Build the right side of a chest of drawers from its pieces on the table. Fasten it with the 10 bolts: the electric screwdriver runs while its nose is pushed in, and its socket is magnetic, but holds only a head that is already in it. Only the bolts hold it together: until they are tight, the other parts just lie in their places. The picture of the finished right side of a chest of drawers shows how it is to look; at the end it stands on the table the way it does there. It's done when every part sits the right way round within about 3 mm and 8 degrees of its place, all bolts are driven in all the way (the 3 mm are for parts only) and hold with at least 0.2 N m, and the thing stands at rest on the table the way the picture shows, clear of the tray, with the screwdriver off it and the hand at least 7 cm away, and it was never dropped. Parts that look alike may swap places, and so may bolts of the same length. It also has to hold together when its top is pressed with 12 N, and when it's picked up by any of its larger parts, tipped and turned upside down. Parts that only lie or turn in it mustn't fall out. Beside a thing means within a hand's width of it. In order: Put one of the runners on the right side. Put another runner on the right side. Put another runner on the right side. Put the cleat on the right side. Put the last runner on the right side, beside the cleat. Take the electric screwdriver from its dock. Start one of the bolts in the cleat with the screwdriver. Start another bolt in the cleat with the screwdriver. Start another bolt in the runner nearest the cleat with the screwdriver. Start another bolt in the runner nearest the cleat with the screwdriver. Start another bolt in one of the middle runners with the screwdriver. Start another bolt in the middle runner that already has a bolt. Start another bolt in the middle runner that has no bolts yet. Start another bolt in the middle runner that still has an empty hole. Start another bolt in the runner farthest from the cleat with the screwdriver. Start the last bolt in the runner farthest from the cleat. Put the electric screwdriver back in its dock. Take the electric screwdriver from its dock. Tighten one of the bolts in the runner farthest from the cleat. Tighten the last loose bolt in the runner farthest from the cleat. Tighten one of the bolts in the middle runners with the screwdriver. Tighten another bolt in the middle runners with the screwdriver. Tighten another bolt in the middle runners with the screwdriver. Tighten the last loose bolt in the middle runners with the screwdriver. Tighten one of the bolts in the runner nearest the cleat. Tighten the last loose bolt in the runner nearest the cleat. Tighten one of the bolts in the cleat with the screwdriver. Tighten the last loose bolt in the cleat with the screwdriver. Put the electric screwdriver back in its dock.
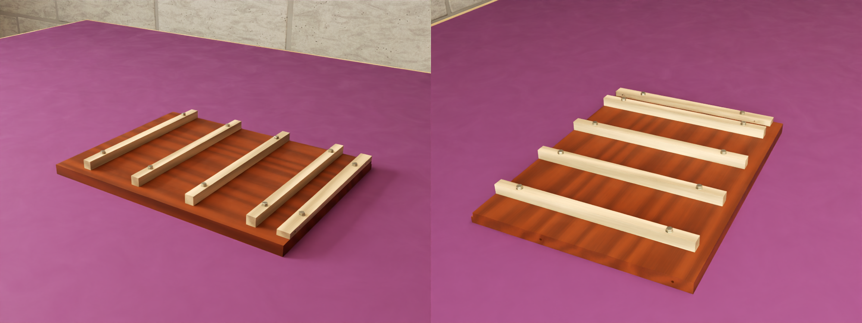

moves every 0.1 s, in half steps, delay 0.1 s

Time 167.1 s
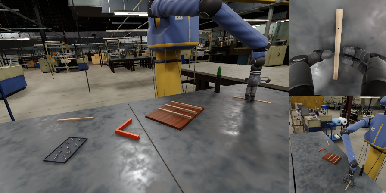C519 R683593479501600501431501428027t500474658i515524660m485524660e593445471

hold
R501502503
R501502503
R501502503
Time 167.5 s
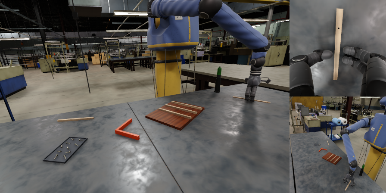C519 R683594479501600501431501428027t500474658i515524660m485524660e593446471

R499502502
R499498502
Ri500501501m500500501
R501498503
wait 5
R501500504t500502500i500499500m500498500
Rt500510500i500490500m500490500
Rt500502499i500498499m500498499
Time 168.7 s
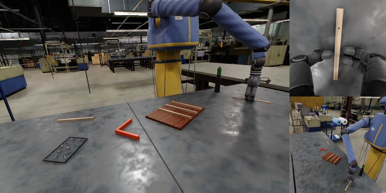C519 R683594480501600500431501428026t500475658i515524660m485523660e593446471

Rt500507497i500494498m500495498
Rt500511493i500491495m500491495
Rt500515493i500488495m500488495
hold
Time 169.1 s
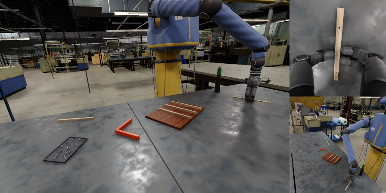C519 R683594480501600501431501428009t500484655i515515657m485515657e593446471

Rt500512494i500490496m500490496
hold
Rt500513493i500489495m500489495
Ri500488495m500488495
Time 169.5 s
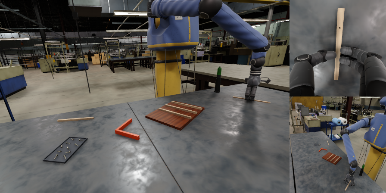C519 R683594480501600501431501428008t500485657i515515658m485515658e593446471

hold
Ri500489495m500489495
Rt500512493
Rt500511494i500490496m500490496
Ri500491496m500491496
Rt500510494
hold
Ri500492496m500492496
hold
Rt500509495
hold
Rm500493497
Ri500493497
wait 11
R499500502
hold
R502498501
R502494501
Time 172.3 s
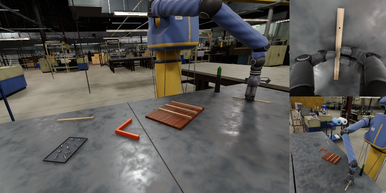C519 R683593480501600501431501428008t500485657i515515659m485515659e593446471

R500492500
R499484502t500510494i500492497m500492497
R497476501
R484468496
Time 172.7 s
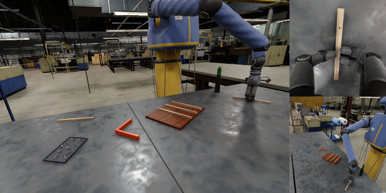C519 R683592480501600501431501428007t500485658i515515660m485515659e593445471

R462464486t500509495i500493497m500493497
R437464475t500508495i500494497m500494497
R418470468
R407478464
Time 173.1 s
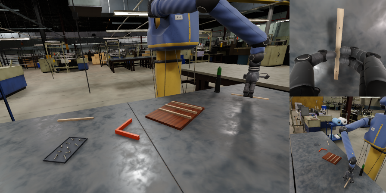C519 R675585477501600500431501428007t500485658i515514660m485514660e585439466

R400484464t500507495m500495497
R400486466i500495498m500495498
R404486465
R404488465
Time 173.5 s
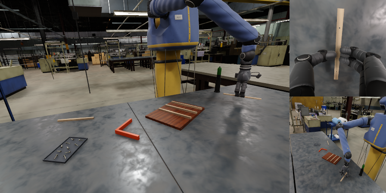C519 R653581468501600500431501428007t500485658i515514660m485514660e562432456

R403490463499498502500t500507496
R404492461
R404494461
R403496463
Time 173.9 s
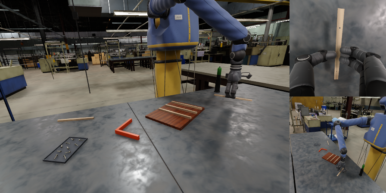C519 R632580459501600500431500427007t500485658i515515660m485515660e543428452

R401494462
R404494461t500506496e397510497
R405494462
R403496463
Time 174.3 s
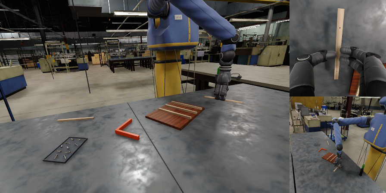C519 R612579451501600500431501427007t500485658i515515660m485515660e522428451

R407492462499498502500
R404496465
R404496465
R401494462
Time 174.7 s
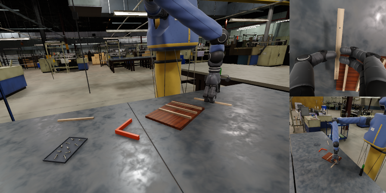C519 R592579443500600500432500427007t500485658i515515660m485515660e505425453

R398494459
R399494461
R402496465
R402498465
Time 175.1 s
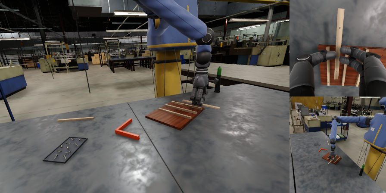C519 R573578435500600500432500427007t500485658i515515660m485515660e492423455

R403500463e437490520
R404504461
R405506462499498502500
R403506463
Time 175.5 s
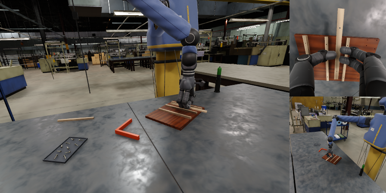C519 R550579426500600500432500427007t500485658i515515660m485515660e475420461

R405506463
R408508467
R419508471e467504516
R430510475
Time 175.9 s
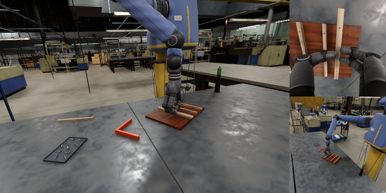C519 R532581419500600500433500426007t500485658i515515660m485515660e466420464

R444510480
R457514484
R473522492
R486520497
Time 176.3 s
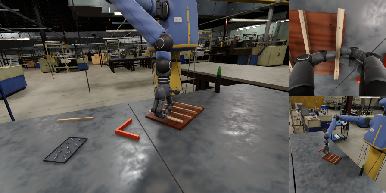C519 R520584414500600500433500426007t500485658i515515660m485515660e462421467

R496514499
R499508502
hold
hold
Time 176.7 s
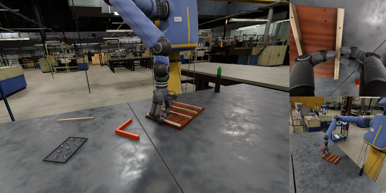C519 R518588413500600500433500426007t500485658i515515660m485515660e462424466

hold
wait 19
R504496501
R504498499498500499500
R504500499497500501500
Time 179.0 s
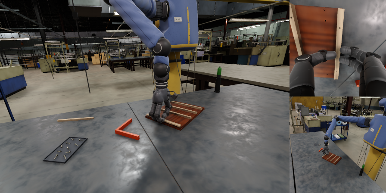C519 R518588413500600500433500426007t500485658i515515660m485515660e462424466

R504502501497500501500
R504502501
R502502501i500495497
hold
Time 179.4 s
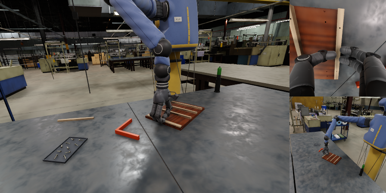C519 R518589413499600499433499426007t500485658i515515660m485515660e463424466

Rm500495497
hold
hold
hold
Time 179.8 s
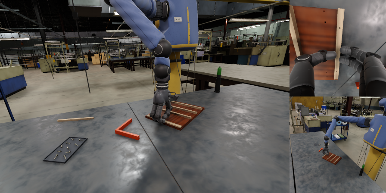C519 R518590413499600499433498426007t500485658i515515660m485515660e463425466

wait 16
Rt500506497
Rt500503499i500498499m500498499
Rt500499500i500501500m500501500
Rt500498500i500502500m500502500
Rt500496500i500504500m500504500
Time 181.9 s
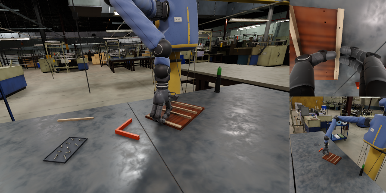C519 R519590412499600498433498426008t500485658i515515660m485515660e463425466

Rt500495500i500505500m500505500
hold
Ri500502500m500502500
hold
